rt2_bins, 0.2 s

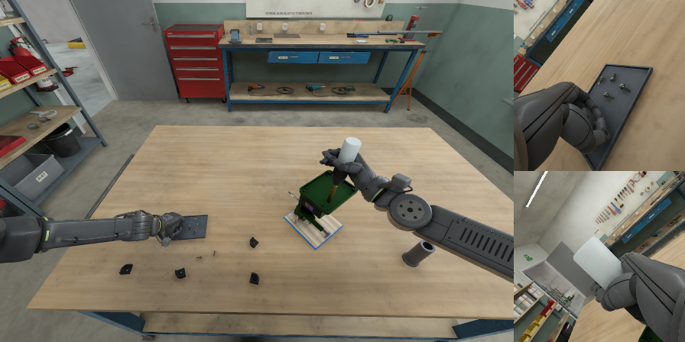R 520 -170 352, 34 94 1, 94 -34 8, 0, tips 15 44 98, 17 47 105, 4 36 100, -12 44 105, -24 56 92. L 513 287 1, 0 0 -100, -94 35 0, 0, tips 15 -33 89, 16 -45 91, 5 -37 55, -8 -35 49, -18 -35 45. Base. Camera 135 0 673, 72 0 -69, 0 -100 0

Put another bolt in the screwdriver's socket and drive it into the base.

0 128 128 128 128 128 128 255 128 128 128 128 128 128 128 128 128 128 128 128 128 128 128 120 128 132 128 128 141 255 128 128 128 129 130 127 129 128 128 128 128 128 128 128 128 128 128 128
